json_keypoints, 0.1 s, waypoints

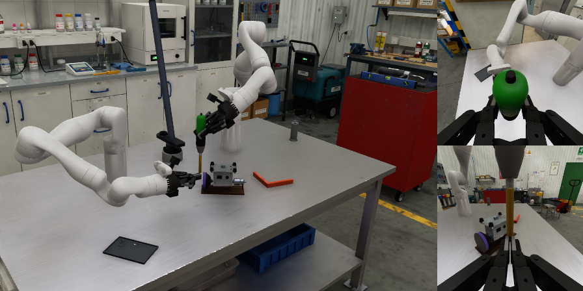R 452 -201 136, 0 100 -10, 100 0 0, 2. L 453 -175 313, -21 -80 -56, -97 25 0, 34. Camera 1560 -1043 804, -71 61 -36, 64 77 4
{"right": {"points": [451.9, -320.5, 148.2, 441.0, -201.1, 136.5, 462.8, -201.1, 136.5]}, "left": {"points": [477.7, -78.6, 379.4, 426.5, -168.3, 312.7, 478.9, -181.8, 312.5]}}

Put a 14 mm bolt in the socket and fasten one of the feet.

{"right": {"points": [451.7, -320.2, 149.1, 441.7, -200.7, 137.5, 461.7, -200.7, 137.3]}, "left": {"points": [477.8, -78.9, 375.0, 443.2, -172.9, 308.2, 463.0, -178.0, 308.1]}}
